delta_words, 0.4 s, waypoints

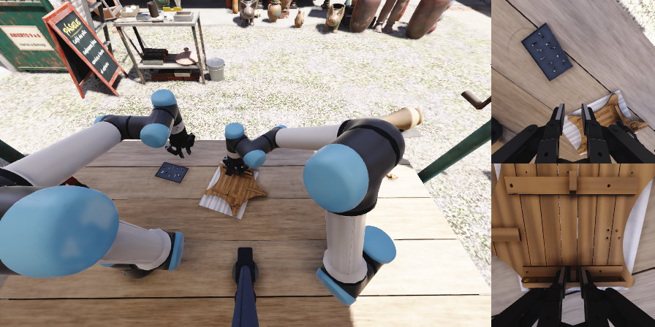R -47 801 535, -1 100 1, -94 -2 33, 20. L -275 665 544, -1 100 0, 76 1 65, 26. Camera 855, 0 81 59, 100 0 0

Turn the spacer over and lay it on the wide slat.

R right 23 up 38 near 1 cw 2 open 4 L right 0
